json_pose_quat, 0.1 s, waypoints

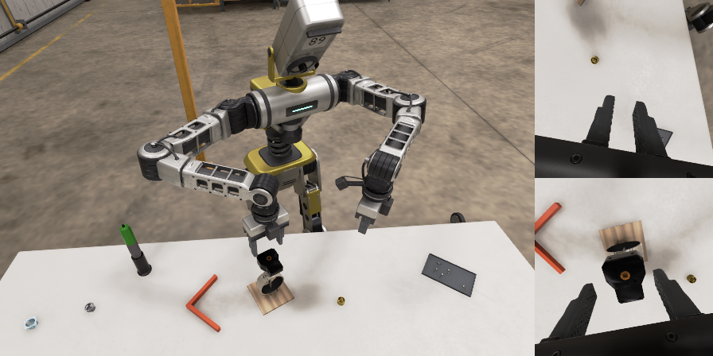R 408 -279 236, 0 0 -100, -6 100 0, 68. L 501 -29 283, -4 -1 -100, -54 84 1, 23. Base. Camera 896 -496 944, -69 32 -65, 44 90 -3
{"right": {"position": [0.408, -0.279, 0.236], "rotation": [0.002, -0.029, 1.000, 0.000], "gripper": 0.068}, "left": {"position": [0.501, -0.029, 0.283], "rotation": [0.019, 0.281, -0.959, -0.001], "gripper": 0.023}, "base": [0.000, 0.000, 0.000]}

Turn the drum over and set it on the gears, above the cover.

{"right": {"position": [0.408, -0.278, 0.239], "rotation": [0.006, -0.024, 1.000, 0.000]}, "left": {"position": [0.500, -0.029, 0.283], "rotation": [0.018, 0.285, -0.958, 0.000]}, "base": [0.000, 0.000, 0.001]}
